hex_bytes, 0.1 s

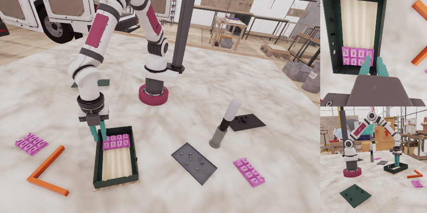R -167 424 336, 0 100 0, -97 0 -24, 16. Camera 1258, 6 62 78, 99 -10 0

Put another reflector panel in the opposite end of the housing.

7C58D67D87E580287ECE0
